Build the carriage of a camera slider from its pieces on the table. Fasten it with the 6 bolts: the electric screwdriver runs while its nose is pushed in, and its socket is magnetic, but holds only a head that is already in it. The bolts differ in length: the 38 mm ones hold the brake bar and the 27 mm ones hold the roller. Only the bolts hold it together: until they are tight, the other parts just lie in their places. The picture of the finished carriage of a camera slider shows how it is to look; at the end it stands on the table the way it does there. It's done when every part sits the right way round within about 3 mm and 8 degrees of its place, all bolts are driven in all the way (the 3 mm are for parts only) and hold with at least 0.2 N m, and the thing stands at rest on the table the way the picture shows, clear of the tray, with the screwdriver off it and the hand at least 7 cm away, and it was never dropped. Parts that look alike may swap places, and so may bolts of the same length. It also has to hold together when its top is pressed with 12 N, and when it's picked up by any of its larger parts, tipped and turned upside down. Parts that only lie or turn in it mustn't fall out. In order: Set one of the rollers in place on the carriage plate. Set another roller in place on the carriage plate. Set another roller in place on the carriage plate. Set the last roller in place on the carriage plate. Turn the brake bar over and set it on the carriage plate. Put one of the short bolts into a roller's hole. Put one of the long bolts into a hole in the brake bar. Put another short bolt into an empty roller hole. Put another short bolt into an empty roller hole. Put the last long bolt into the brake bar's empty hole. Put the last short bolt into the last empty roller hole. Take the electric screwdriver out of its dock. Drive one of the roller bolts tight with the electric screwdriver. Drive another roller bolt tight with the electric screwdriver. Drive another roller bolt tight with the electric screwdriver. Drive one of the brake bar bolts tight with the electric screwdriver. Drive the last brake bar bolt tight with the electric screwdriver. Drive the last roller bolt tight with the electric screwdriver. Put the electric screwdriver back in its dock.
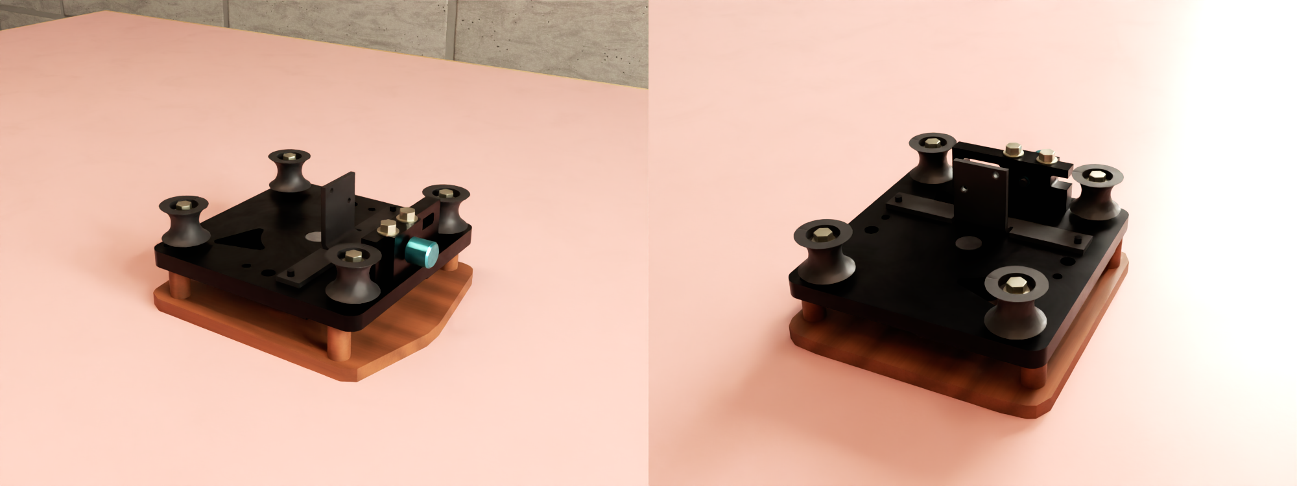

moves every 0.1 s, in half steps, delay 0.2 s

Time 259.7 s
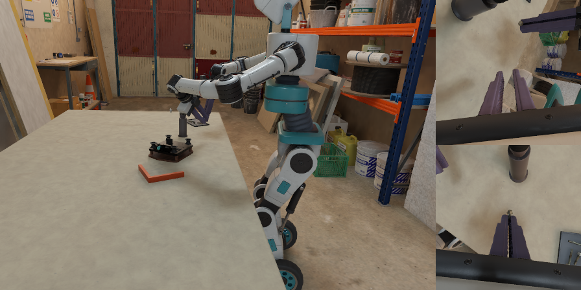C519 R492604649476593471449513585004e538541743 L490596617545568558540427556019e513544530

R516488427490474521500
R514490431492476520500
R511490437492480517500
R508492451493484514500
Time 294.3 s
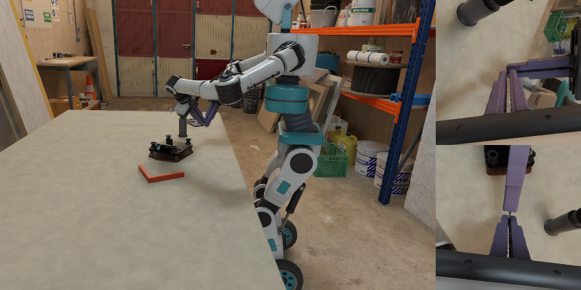C519 R495602619459581458426497567004e528546727 L487598615543571556549430552007e512544530

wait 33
R500500500500500500515
hold
hold
hold
hold
hold
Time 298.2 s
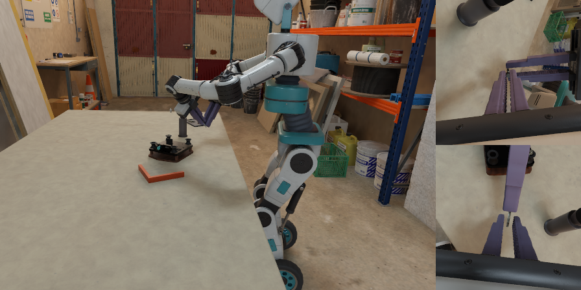C519 R495602619459581458426497567019e528546727 L487598615543571556549430552007e512544530

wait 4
R501498502
R502496503 L500498500
R503490505 L498496497
R507484507 L493492490499502503500
R509480513498506497494 L486488483497506507500
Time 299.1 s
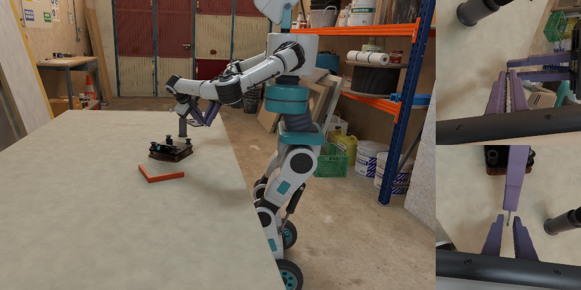C519 R495601620459581458426497567019e528545727 L487598615543571556549430552007e512544530

R507478522494514492500 L479484473496510512500
R505482525491522487500 L473486460495516521500
R502488528488532479504 L467488447491524530500
R500494529485540474500 L462488436487534535500
